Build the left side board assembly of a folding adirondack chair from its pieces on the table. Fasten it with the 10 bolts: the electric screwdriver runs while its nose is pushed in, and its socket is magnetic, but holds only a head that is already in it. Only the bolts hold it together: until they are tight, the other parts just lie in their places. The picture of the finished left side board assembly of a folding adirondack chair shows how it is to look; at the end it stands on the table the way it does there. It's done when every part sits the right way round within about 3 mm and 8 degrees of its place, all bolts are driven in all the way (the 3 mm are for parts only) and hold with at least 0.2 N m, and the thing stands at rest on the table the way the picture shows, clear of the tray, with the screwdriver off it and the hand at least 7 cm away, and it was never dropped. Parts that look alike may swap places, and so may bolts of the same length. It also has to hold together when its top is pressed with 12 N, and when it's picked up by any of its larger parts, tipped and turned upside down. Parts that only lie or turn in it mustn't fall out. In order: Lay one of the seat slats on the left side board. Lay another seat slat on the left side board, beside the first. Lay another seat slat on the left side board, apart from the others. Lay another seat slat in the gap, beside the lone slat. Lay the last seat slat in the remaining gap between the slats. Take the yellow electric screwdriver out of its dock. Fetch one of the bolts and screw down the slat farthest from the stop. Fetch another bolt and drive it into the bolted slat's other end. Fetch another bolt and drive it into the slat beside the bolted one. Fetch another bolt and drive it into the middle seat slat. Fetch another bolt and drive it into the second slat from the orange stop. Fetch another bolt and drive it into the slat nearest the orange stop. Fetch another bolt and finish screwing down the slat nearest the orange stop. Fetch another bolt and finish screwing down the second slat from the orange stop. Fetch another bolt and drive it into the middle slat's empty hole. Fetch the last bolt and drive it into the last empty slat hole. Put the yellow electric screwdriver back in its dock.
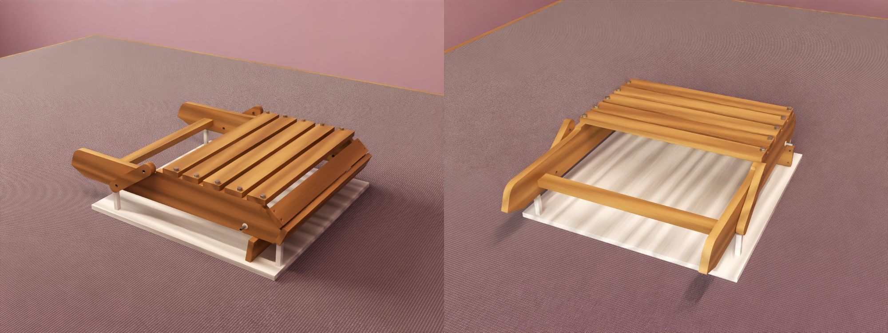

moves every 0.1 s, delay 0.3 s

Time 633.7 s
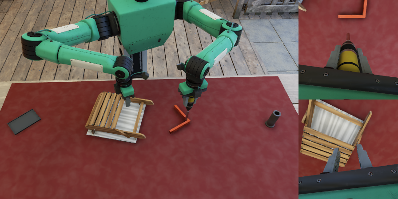C550 R484723431500600501537501407038e397661456 L555715422500600500593500538034e609678498

B513527500
B509520500
B506512500
B503505500
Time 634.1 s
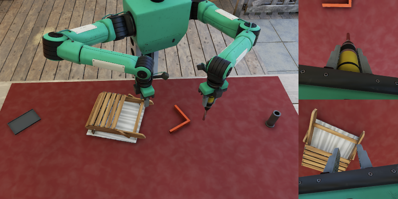C550 R501723430499600501537501407038e411661455 L572715422500600500592500538034e623678498

hold
hold
hold
hold
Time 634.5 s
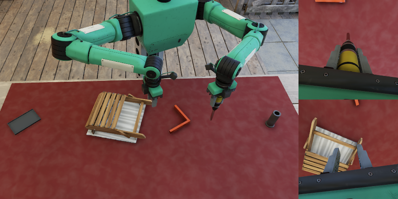C550 R507723430499600501537501407038e418661455 L578715421500600500592500538034e629678497

hold
hold
hold
hold
